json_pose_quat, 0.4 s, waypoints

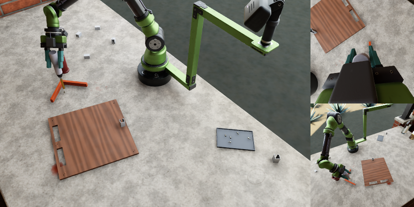R 413 -159 171, 38 43 -82, 77 -64 1, 39. Camera 659 857 970, -41 -54 -74, -79 61 0
{"arm": {"position": [0.413, -0.159, 0.171], "rotation": [0.121, -0.863, -0.405, -0.276], "gripper": 0.039}}

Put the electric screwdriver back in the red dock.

{"arm": {"position": [0.383, -0.233, 0.261], "rotation": [0.113, -0.880, -0.365, -0.282], "gripper": 0.029}}
